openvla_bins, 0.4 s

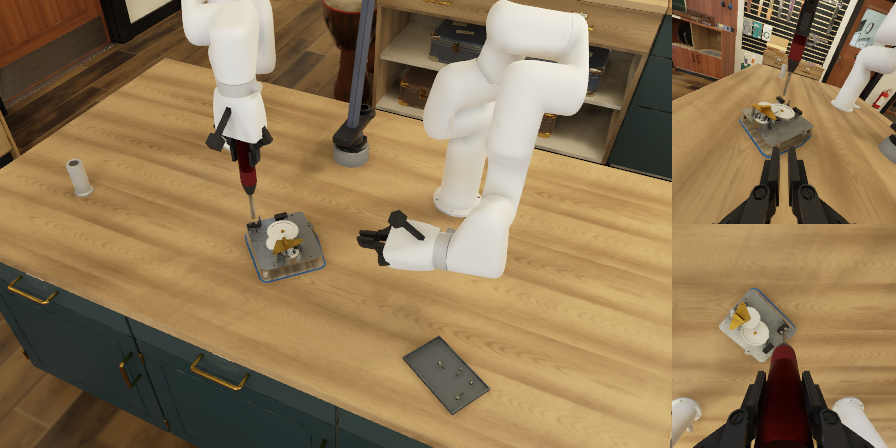R -192 -152 1222, -1 73 68, -91 -29 31, 36. L 73 33 1237, -89 -13 43, 35 -80 48, 8. Camera 1739, 0 -74 -68

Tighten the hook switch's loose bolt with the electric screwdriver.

122 131 128 128 128 128 58 128 128 128 128 128 128 26
